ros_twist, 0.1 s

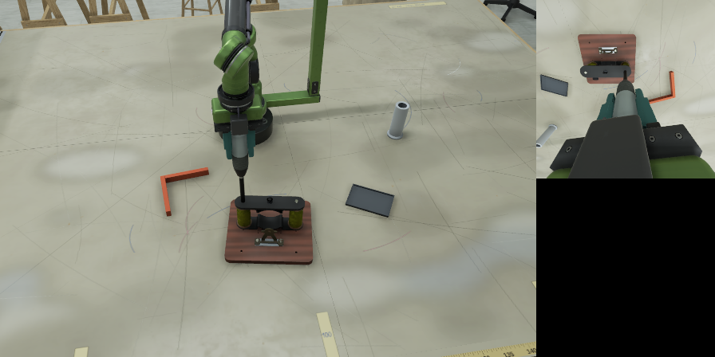R 378 -48 1017, 0 0 -100, 0 -100 0, 35. Camera 1078 -95 1652, -69 11 -72, 15 99 0

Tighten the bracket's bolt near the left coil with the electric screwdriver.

twist: {linear: {x: 0.000, y: 0.000, z: 0.000}, angular: {x: 0.00, y: 0.00, z: 0.00}}
gripper: {position: 0.025}
